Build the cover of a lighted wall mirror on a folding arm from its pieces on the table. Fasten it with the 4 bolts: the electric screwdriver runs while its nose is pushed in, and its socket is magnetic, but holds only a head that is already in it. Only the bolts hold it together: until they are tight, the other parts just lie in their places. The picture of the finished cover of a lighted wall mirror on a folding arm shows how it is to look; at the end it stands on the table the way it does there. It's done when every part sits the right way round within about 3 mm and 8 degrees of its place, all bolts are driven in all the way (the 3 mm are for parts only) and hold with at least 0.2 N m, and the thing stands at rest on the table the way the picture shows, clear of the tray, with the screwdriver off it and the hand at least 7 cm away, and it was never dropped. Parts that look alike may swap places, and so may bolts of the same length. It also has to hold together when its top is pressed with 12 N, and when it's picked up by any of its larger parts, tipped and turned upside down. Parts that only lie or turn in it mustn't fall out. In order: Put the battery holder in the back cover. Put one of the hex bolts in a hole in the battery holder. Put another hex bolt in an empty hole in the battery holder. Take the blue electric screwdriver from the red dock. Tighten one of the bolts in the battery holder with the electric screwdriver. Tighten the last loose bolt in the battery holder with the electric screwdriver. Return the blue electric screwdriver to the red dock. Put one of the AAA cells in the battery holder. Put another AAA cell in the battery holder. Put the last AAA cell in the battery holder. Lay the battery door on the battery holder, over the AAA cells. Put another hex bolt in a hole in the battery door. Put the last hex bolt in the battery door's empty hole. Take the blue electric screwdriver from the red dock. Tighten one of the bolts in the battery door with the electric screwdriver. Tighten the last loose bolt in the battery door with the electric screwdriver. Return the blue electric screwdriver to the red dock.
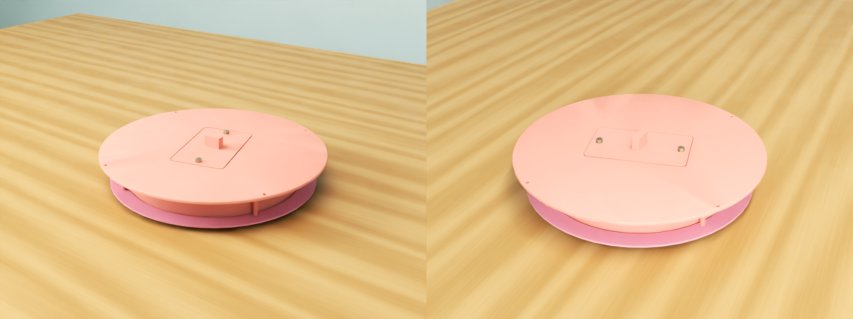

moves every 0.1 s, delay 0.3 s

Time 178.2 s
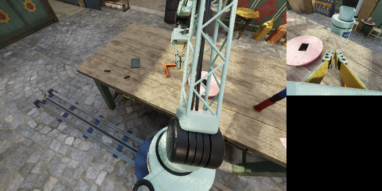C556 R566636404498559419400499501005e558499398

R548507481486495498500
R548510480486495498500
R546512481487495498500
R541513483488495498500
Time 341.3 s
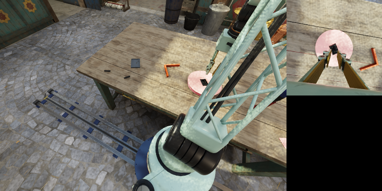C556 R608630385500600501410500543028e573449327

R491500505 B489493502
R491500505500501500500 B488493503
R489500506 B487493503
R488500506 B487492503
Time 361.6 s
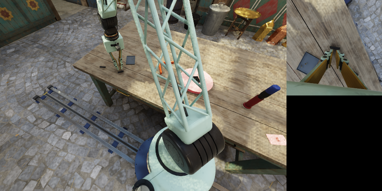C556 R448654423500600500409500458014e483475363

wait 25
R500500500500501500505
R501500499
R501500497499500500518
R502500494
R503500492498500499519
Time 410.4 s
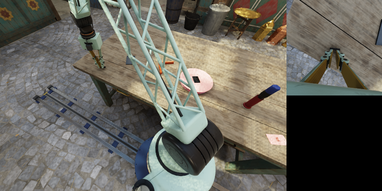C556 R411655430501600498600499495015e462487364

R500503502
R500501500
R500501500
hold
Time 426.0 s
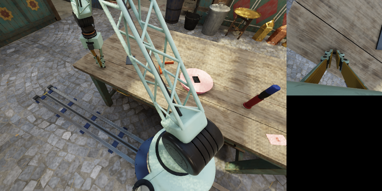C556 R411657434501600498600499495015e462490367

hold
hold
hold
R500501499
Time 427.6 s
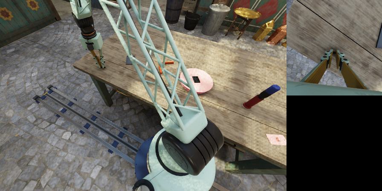C556 R411656431500600498600499495015e462488365

R500498493
hold
hold
hold
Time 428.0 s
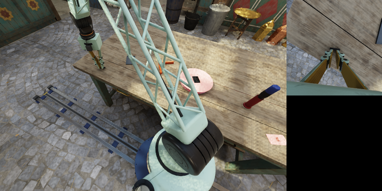C556 R411654427501600498600499495015e462485362

hold
hold
hold
hold
hold
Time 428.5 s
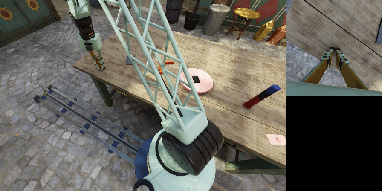C556 R411654427501600498600499495015e462485362

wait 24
R501498500500500499500
R503495498500500497500
R508493496500500493500
R513493493499500488500
R519494490499500483500
R524496487499500478500
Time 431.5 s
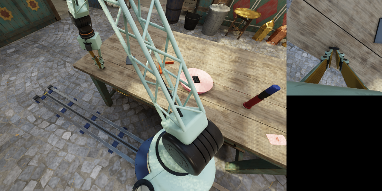C556 R412652426505600498600495495015e462485361

R530498485499500473500
R533501485498500470500
R534504486498500469500
R531505487499500470500
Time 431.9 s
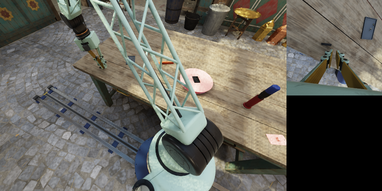C556 R422650421531595497595469496015e454488359

R526506489499500474500
R520505491499500479500
R514504494499500485500
R508503496500500490500
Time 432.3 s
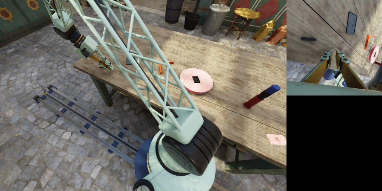C556 R435651416565576495576435496015e441501361

hold
hold
hold
R500501499
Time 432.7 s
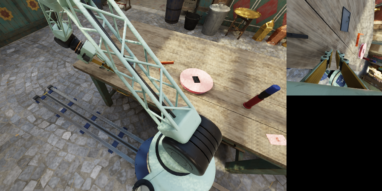C556 R438652414573568495568427496015e436508362

hold
hold
hold
hold
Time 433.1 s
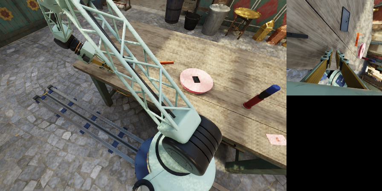C556 R438652414573568495568426496015e436509362

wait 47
R499497501500500501500
R496493501500500504500
R490488503500500509500
R483484505501500515500
R475482509501500521500
R468484512501500527500
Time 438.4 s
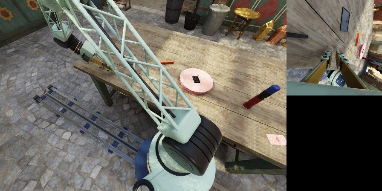C556 R437651415571570495570429496015e438505361

R463493515501500531500
R461505516502501532500
R464515516502501530500
R471519513501501527500
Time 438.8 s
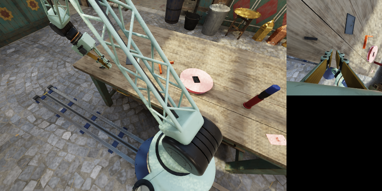C556 R426645418547588496588452496015e450490357

R480517508501500522500
R488514505501500516500
R494509503501500511500
hold
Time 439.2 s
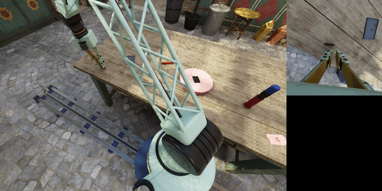C556 R412651424513599497599487495015e459486360

hold
hold
hold
hold
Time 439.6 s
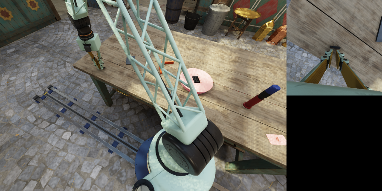C556 R410654425502600498600498495015e461485361

hold
hold
hold
hold
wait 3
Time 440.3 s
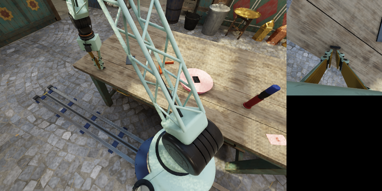C556 R410654425501600498600499495015e462485361

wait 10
R500501504
R501502508
R502504511
R502506512
R501506508
R500505503
R500502500
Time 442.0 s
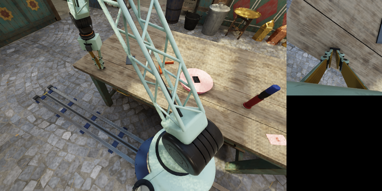C556 R410655428501600498600499495015e462487364

hold
hold
hold
hold
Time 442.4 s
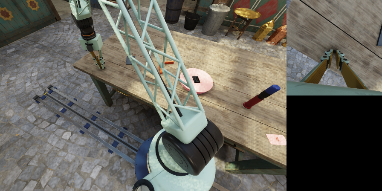C556 R411657430501600498600499495015e461488365

hold
hold
R500501502
R500501505
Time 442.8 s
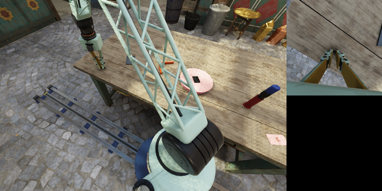C556 R411657429501600498600499495015e461488365

R500501508
R500501510
R500501509
R500501506
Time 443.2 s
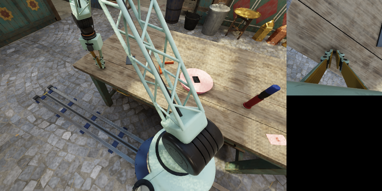C556 R411657431501600498600499495015e462489366

R500501503
R501501502
hold
R500500501
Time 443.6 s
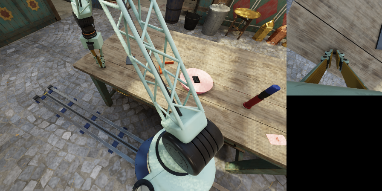C556 R411657434501600498600499495015e462490367

R500498500
R500496497
R499495490
R499495485
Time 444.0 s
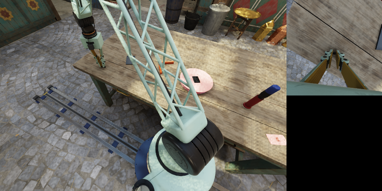C556 R411657434501600498600499495015e462490367

R499497484
R500498487
R500499492
hold
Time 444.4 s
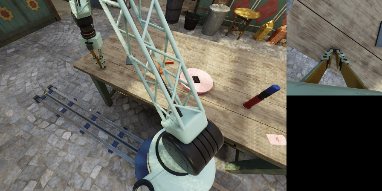C556 R411655429501600498600499495015e462487363

hold
hold
hold
hold
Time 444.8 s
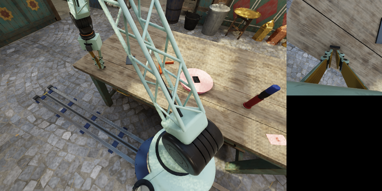C556 R411655427501600498600499495015e462486362

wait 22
R500500500500500500504
R500500502
R500500504500500500517
R500500507
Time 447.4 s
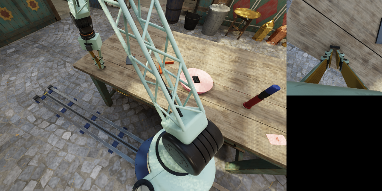C556 R411655427501600498600499495015e462486362

R501499510500500500519
R501499513
R500499515500500500519
R500500514
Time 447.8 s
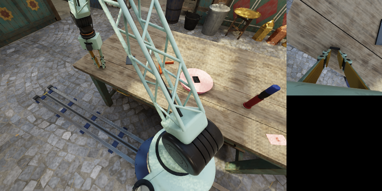C556 R411654430501600498600499495044e462487364

R501500512501500500506
R501499508
R501499505
hold
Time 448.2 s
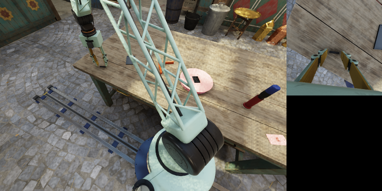C556 R411654436501600498600499495068e463489367

hold
hold
hold
hold
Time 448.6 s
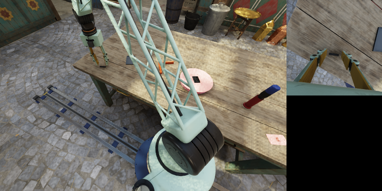C556 R411654437501600498600499495068e463489367

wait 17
R499502500500500500494
R499504500
R499507500500500500488
R500508500
R500507500
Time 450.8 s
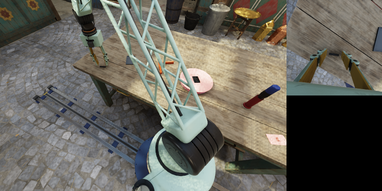C556 R411655437501600498600499495058e463490367

hold
hold
R500500500500500500493
hold
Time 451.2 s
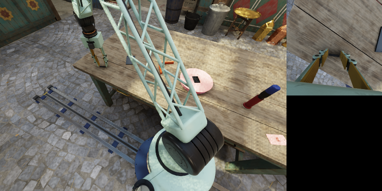C556 R411657437501600498600499495056e462491368

R500501500
R500501500500500500494
hold
hold
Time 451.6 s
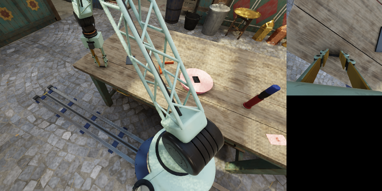C556 R411657437501600498600499495049e462491368

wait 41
R500500500
R501498500
R502494500
R504490500500502500500
R509487499500506500500
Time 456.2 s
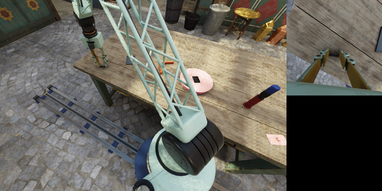C556 R411657437501600498600499495048e462491368

R515485497501511500500
R522484494502516500500
R530485492502522499500
R536487491503526499500
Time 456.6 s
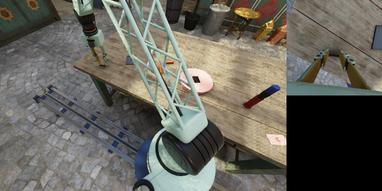C556 R415652436500600499599499486048e465487366

R540488491503528498500
R541488490502529497500
R542489490502530496500
R542490490502530496500
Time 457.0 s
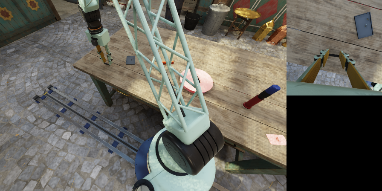C556 R429647433500600504588502453048e474477360

R542493490502530496500
R543494491501530495500
R542494491501530495500
R543492491501529495500
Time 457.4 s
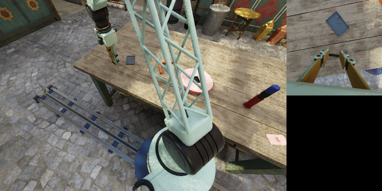C556 R446642428505600507560502420048e482470356

R543493490501529495500
R543495491500530494500
R543495491500530494500
R544495491499530494500
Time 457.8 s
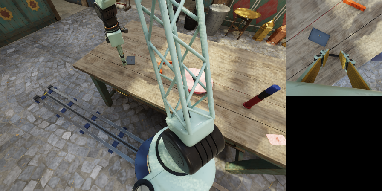C556 R466639424513599505516503401048e490465353

R545496490499530494500
R545497489499529495500
R544496489498529495500
R544495489498530495500
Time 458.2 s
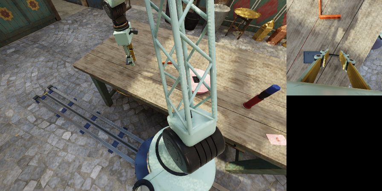C556 R484637420519598498473503404048e497463354

R543496490497530495500
R543497489497530495500
R542498490497529495500
R541499490496529496500
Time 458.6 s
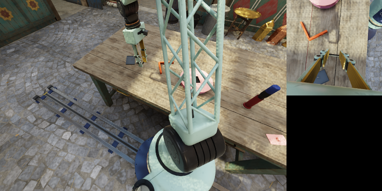C556 R500636416521597489439504421048e506462356

R541499491496529496500
R541500491496530497500
R542500491496530497500
R544502490496530497500
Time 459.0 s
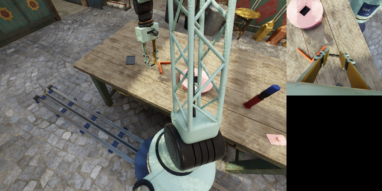C556 R517635411517596476412504453048e518463360

R544502489496529498500
R544503489496529499500
R545503490496529499500
R544503490495529499500
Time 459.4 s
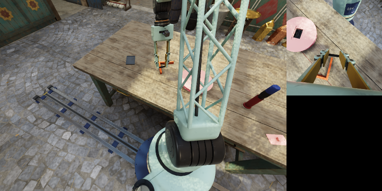C556 R535635407507594466400505495048e533464364

R542503490495529499500
R541504490496529500500
R541505490497529500500
R542506491497529501500
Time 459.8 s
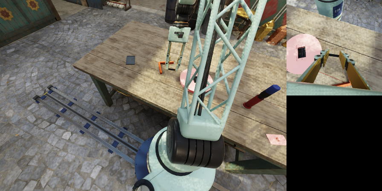C556 R555637403489591461409507542048e551466366

R542506491497529501500
R542506491497528501500
R542505490498528501500
R542506490498529502500
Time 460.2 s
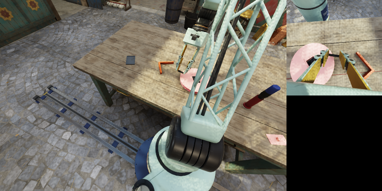C556 R570639400472589464431507572048e571469364

R541508490498529502500
R538509492499526502500
R531508493499522501500
R524507494499517500500
